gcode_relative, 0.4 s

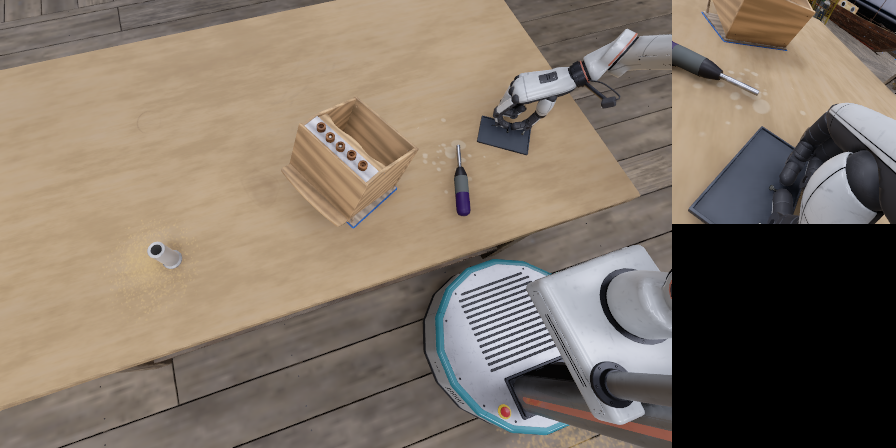R 615 1 8, -11 14 -98, 48 87 7, 0, tips 24 52 155, 26 81 156, 9 62 105, -14 57 94, -31 56 84. Base. Camera 198 706 838, 32 -14 -94, -32 -95 3

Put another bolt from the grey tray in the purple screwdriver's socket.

G91 G1 X-0.9 Y0.4 Z-7.2 A0.0 B0.0 C-0.1 S0.0
